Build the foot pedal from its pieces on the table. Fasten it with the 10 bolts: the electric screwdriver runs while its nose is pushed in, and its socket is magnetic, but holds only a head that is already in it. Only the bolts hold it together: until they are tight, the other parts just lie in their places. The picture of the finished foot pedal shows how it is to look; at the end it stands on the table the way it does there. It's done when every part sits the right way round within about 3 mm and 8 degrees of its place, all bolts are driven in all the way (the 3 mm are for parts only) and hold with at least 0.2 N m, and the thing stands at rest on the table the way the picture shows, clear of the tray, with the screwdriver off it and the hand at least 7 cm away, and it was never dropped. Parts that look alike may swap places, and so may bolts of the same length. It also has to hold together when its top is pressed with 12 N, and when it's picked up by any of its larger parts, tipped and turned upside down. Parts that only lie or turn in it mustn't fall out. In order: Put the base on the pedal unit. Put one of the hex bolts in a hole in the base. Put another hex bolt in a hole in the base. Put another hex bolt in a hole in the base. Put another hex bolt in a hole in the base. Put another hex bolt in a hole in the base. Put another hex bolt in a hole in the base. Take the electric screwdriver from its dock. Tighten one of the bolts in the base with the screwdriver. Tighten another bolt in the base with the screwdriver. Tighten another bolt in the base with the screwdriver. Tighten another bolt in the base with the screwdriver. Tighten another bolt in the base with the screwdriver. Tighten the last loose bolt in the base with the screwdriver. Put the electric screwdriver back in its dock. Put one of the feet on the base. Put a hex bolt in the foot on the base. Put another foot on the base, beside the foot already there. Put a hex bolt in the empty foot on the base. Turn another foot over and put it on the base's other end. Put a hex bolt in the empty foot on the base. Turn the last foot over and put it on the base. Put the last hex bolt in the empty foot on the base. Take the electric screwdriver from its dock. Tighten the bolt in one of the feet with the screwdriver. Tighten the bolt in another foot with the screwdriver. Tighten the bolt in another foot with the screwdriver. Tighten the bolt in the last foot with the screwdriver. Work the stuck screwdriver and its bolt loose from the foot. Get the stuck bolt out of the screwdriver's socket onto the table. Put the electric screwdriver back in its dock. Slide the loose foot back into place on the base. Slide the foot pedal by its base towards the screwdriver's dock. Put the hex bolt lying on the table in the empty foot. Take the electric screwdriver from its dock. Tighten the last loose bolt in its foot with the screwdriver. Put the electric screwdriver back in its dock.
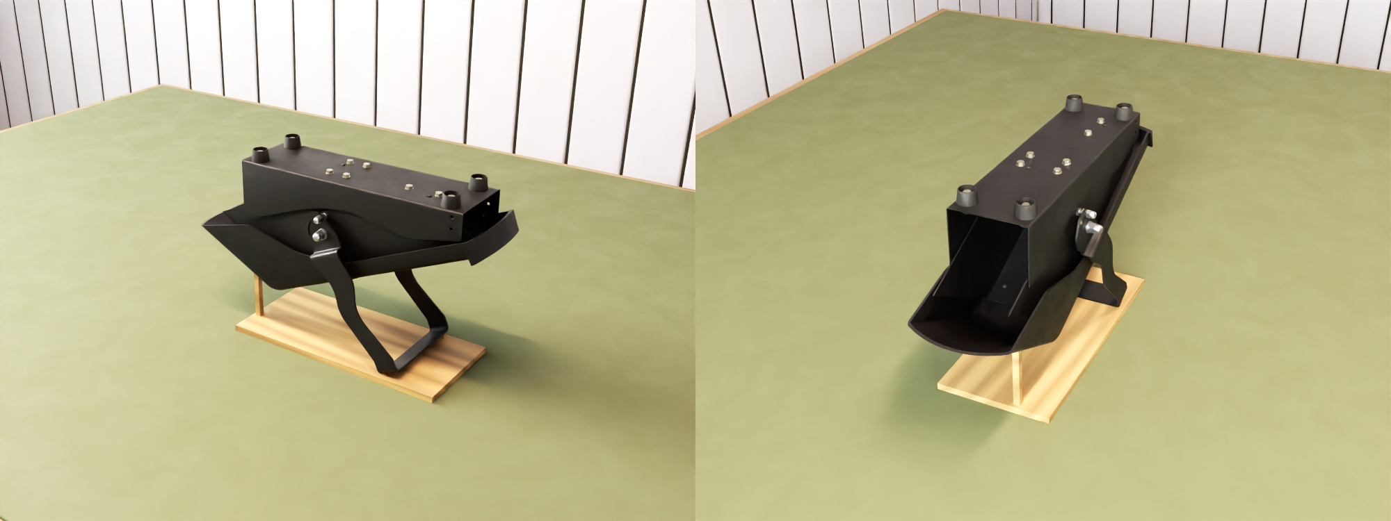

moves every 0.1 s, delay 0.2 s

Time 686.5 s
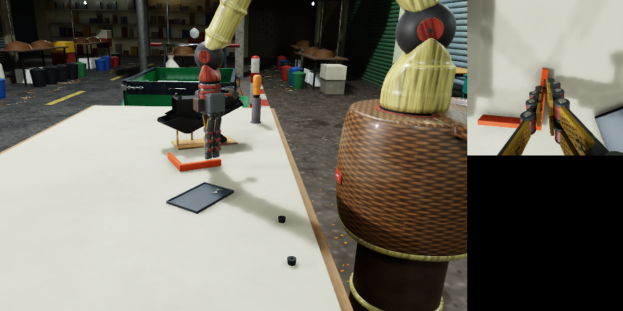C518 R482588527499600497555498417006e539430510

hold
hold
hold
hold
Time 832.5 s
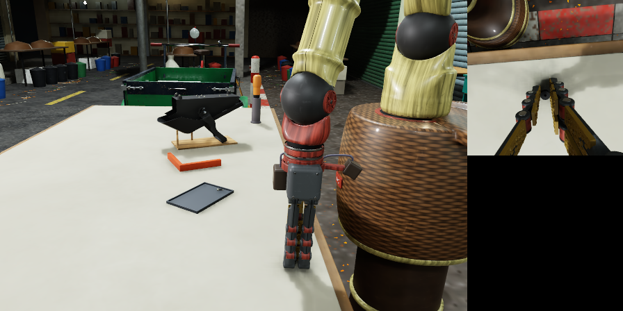C518 R527594401498600499493499400016e562432436

hold
hold
hold
hold
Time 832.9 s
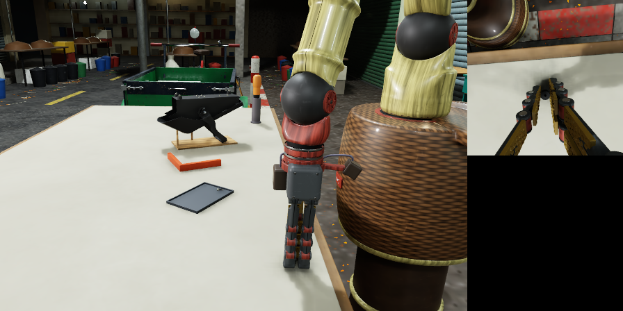C518 R527594401498600499493499400015e562432436

R500497501
R500495500
R501492500
R502491501
R502493501
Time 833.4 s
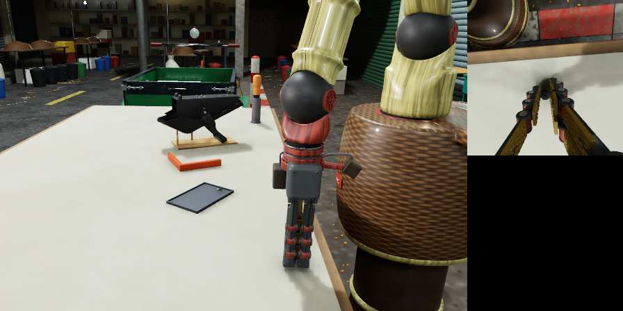C518 R527593401498600499493499400014e562432436

R501496501
hold
hold
hold
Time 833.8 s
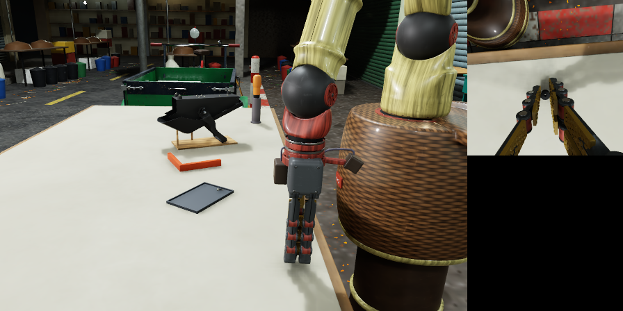C518 R527592401498600499493499400014e563430437

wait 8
R500497503
R498493508500499500500
R495490518500496499500
R491488530500493497500
R487489542500491495500
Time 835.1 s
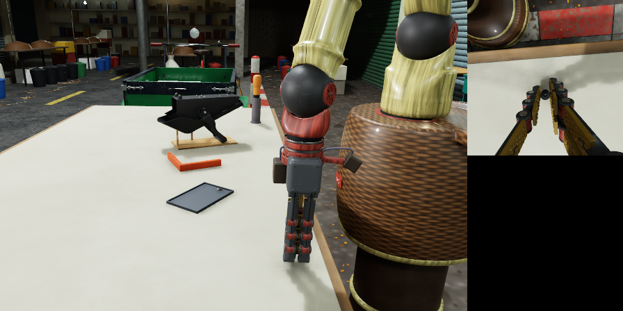C518 R527591402498600499494499400014e563430438

R483489550500489494500
R482490556501488492500
R480490559502488491500
R479490559503488489500
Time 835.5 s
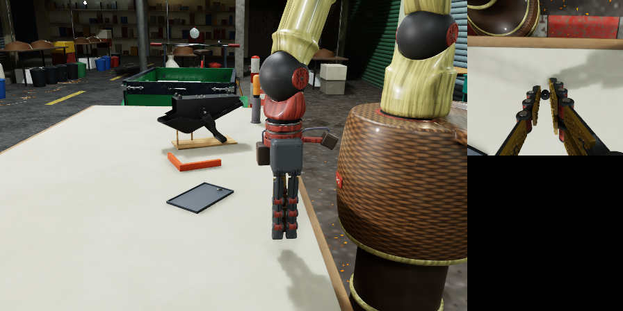C518 R522587417504600499505498400014e559426447

R479492559504488488500
R479494559505489486500
R479496559506489485500
R479497559506489485500
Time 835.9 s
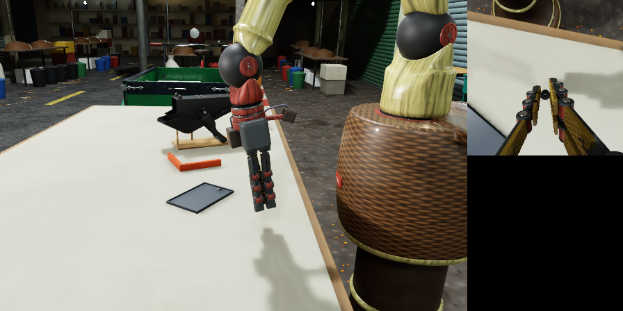C518 R513584440518598502522498402014e550426460

R479497559507490484500
R479497558508491483500
R478498557510491482500
R478500556511491481500
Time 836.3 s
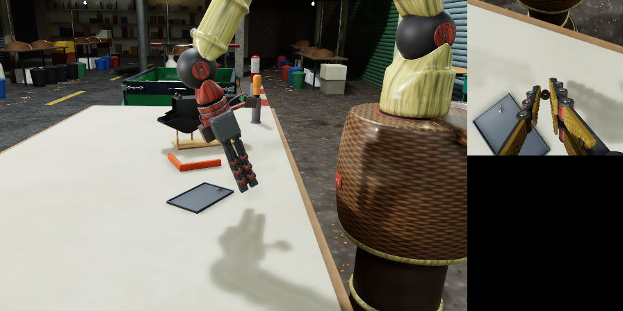C518 R505582463538592512535497406014e537433468

R479501556511491481500
R479500557512492480500
R480500558513493480500
R480500558514493479500
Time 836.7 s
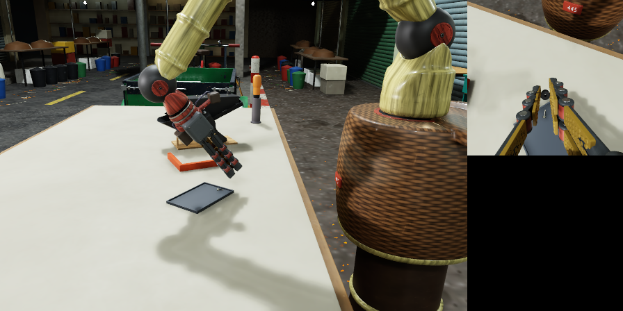C518 R496582486558577527544498410015e522449475

R481501558515494479500
R482502555515495480500
R484505549514495481500
R487506539512496484500
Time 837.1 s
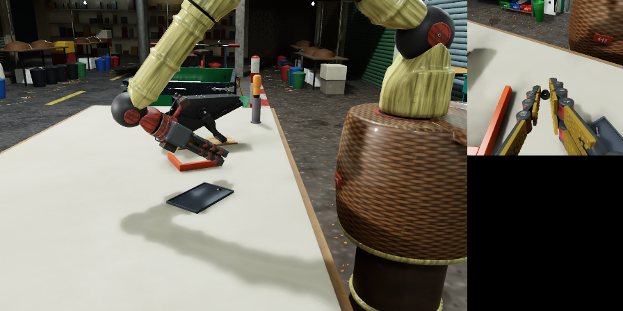C518 R487582508574552542551498414014e510472481

R491506527509497489500
R495504516506498494500
hold
hold
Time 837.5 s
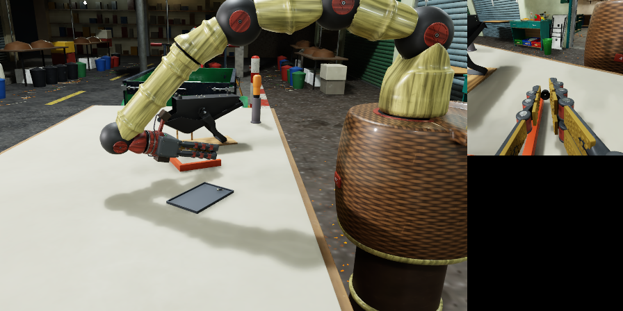C518 R482584524582527551553499415015e504495488

hold
hold
hold
hold
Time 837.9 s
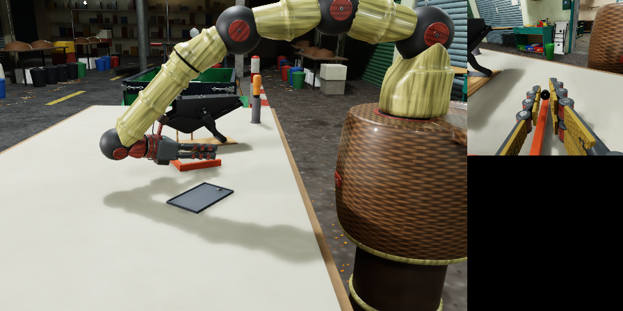C518 R481585526582524552554500416015e504499488

R501499501
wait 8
R502500501
R502502501
R502504502
R501504502
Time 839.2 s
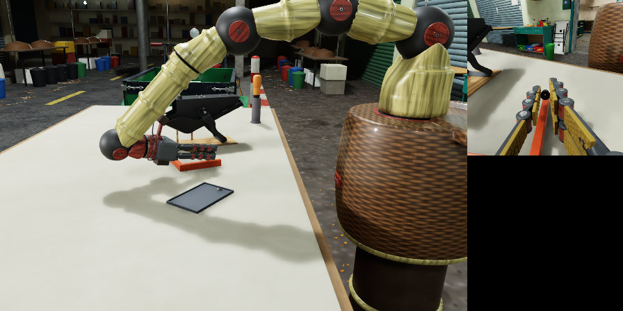C518 R481585526582525552554500416015e503499488

R501504501
R502503500
R502502500
R502501501
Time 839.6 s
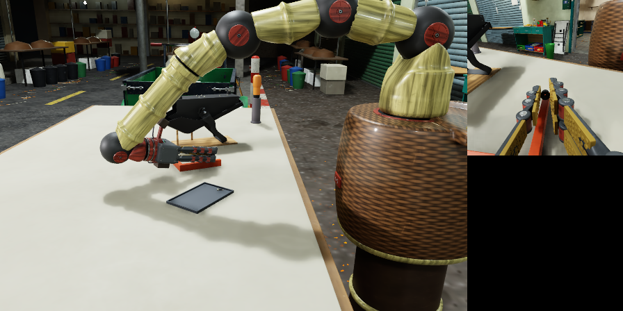C518 R481587526582524552554500416014e503501488

R502501501
R502501501
R501501501
R501501501
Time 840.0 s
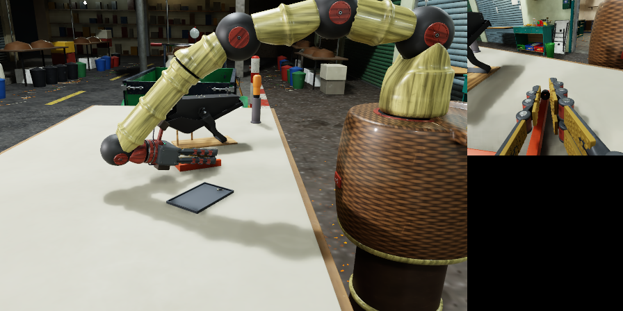C518 R481589526582524552554500416015e503502488

R501498501
hold
hold
hold
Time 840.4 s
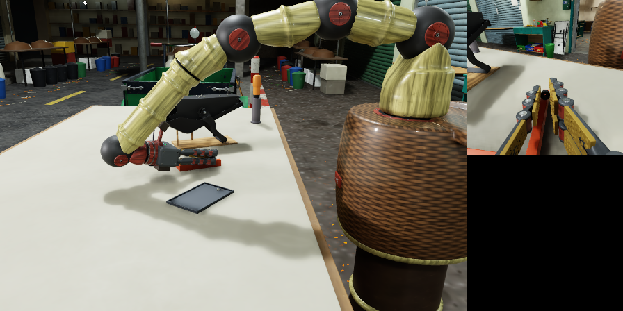C518 R481589526582524552554500416015e503503488

hold
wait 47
R501499500500500500515
R501499500500500500505
hold
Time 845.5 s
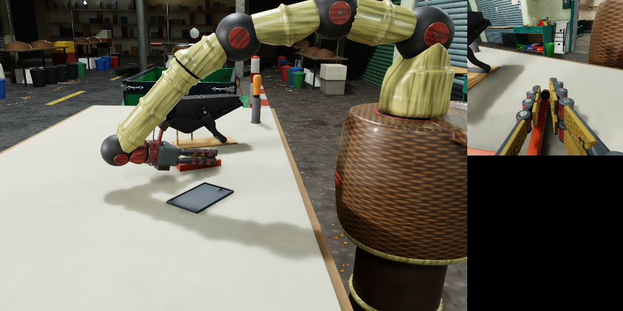C518 R481589526582524552554500416014e503502488

hold
hold
hold
R501498501499500500512
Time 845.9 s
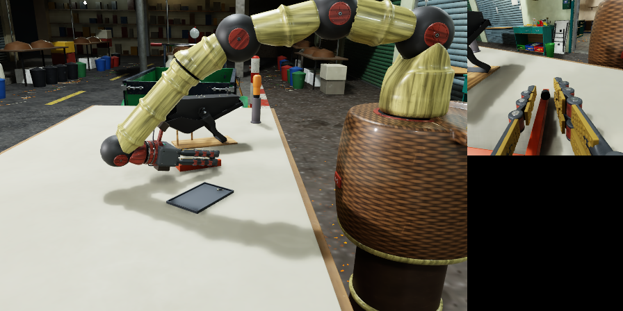C518 R481589526582524552554500416028e503503488

hold
hold
R502498501
hold
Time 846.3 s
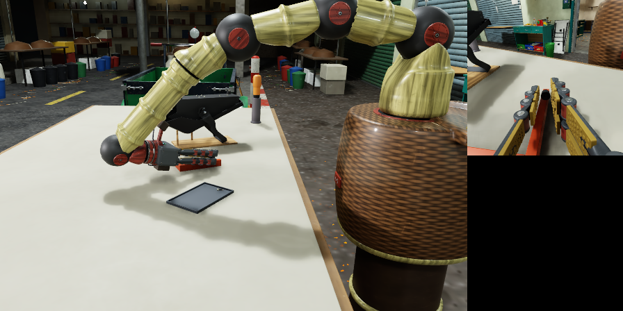C518 R481589526582525552554500416020e503503488

hold
hold
hold
R501498501500500501500
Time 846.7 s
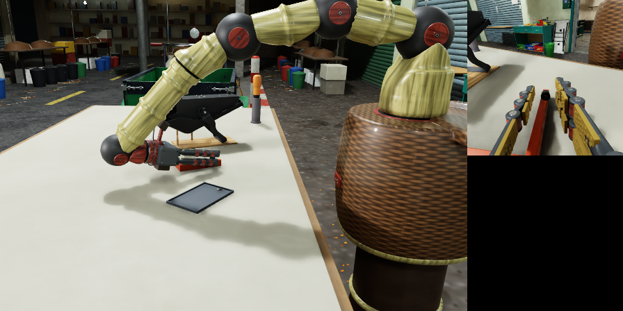C518 R481589526582525552554500416036e503502488

R501497501497499505500
R502495501493499510500
R502491501489500516500
R503490502486500520500
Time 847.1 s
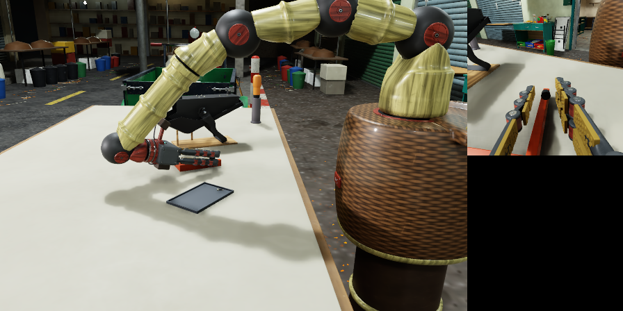C518 R481589526580529552555500416036e504500488

R502491503484500523500
R502493503484500524500
R502494502484501524500
R503494502483500524500
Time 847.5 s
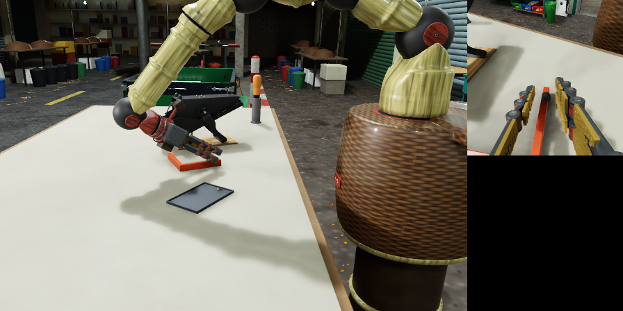C518 R482587527568558545556499417036e508475491

R503494503483500523500
R503494503484500523492
R503496503484501523500
R504497503483501524500
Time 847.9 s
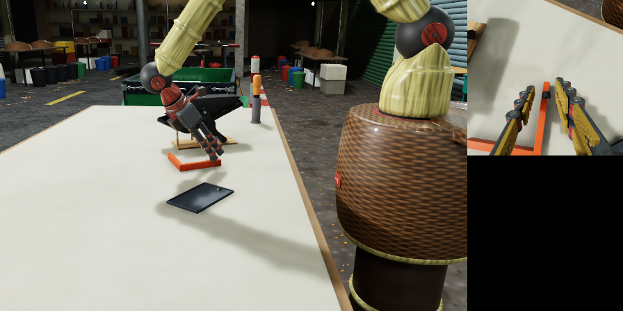C518 R483586528544585529556499417036e520451497

R504498503483500524500
R504499502483500523500
R504499502484500523500
R503499502485500522500
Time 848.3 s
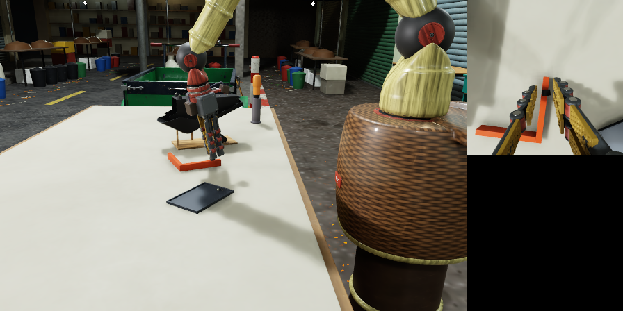C518 R484586528514599508556499417028e535434505

R503499503487500519500
R502499503490500514500
R501499502494500508500
hold
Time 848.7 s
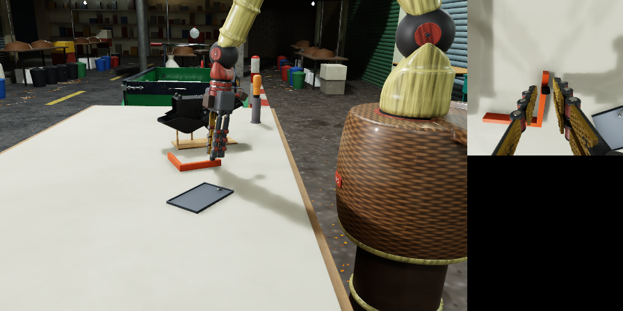C518 R485586529486598489556499417028e546428513

hold
hold
R501499499
hold
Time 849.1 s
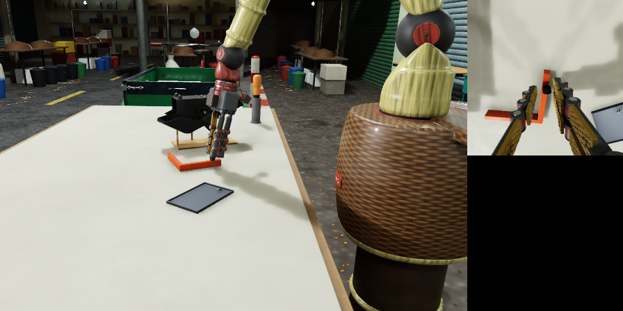C518 R485586529482597486556499417028e549428515

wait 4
R501499499500500501503
R502500498
R502502497
R501503497
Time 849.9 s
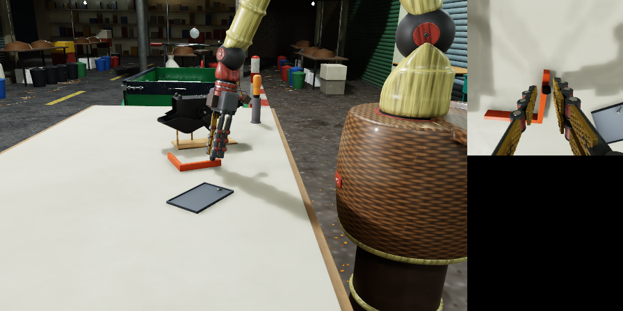C518 R485587529481597486556499417028e549428515

R501504499500500500503
R501504500500500500497
R501502500
hold
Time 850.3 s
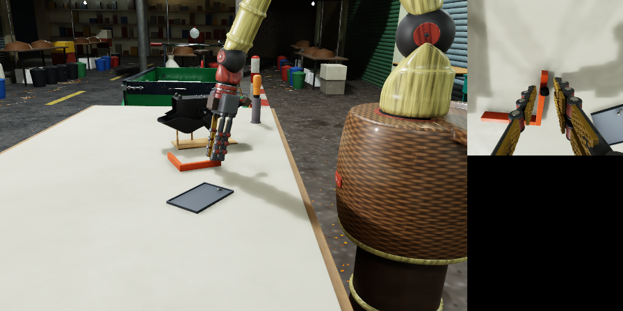C518 R485589528481597486556499417031e548429515

R501499499500500500478
hold
R501499500
hold
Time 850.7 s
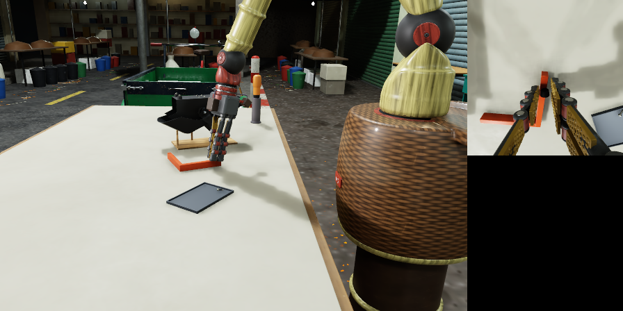C518 R485589528481597486556499417016e548430515

hold
hold
hold
hold
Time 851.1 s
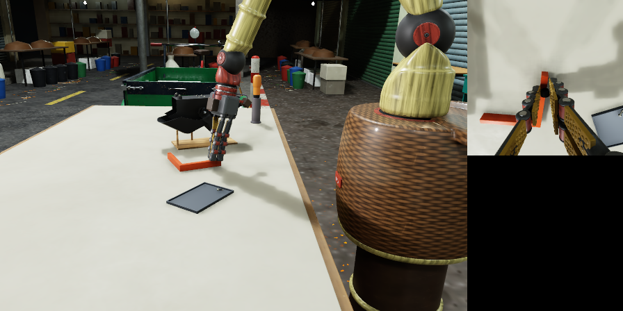C518 R485589528481597486556499417015e548430515

R501498500501500500500
R500496500502500498500
R500493499504500495500
R499492499506500490500
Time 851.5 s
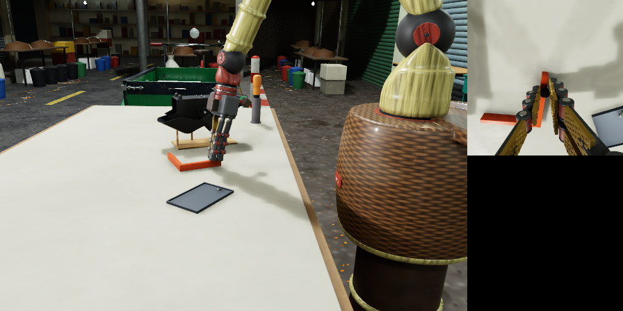C518 R485589528481597486556499417015e548430515

R499492498509500485500
R499493498512500481500
R498494497515500479500
R498496497516500478500
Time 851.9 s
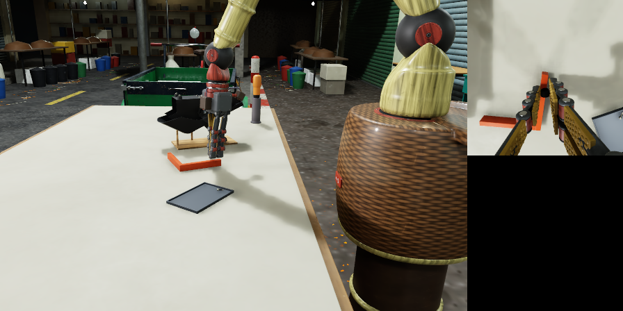C518 R484587528497600495556498417015e543428512

R498497498516500478500
R498497498516500478500
R498497498516500478500
R498498498516500478500
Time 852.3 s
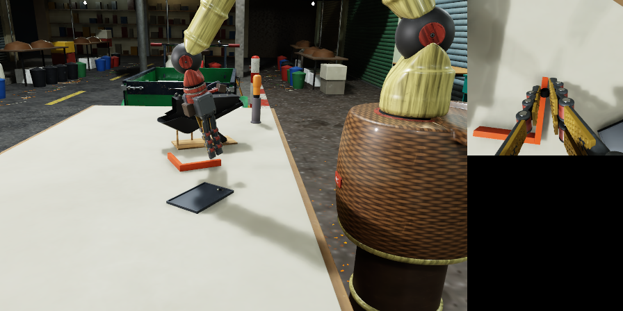C518 R484585528526595515556498417015e532435504

R499499498516500478500
R499500498515500478500
R499500498515500478500
R499501498515500477500
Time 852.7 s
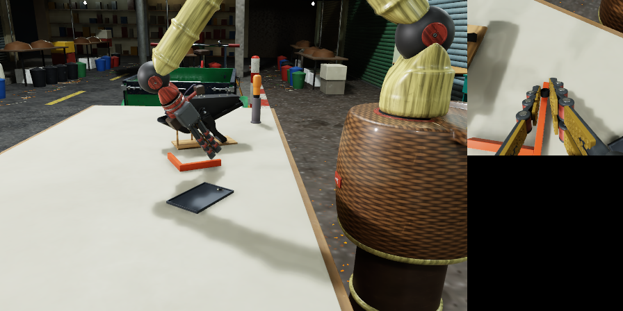C518 R482584527552578534555499417015e519450496

R500502498515499477500
R501503499515499478500
R501502499515500479500
R501502499512500482500
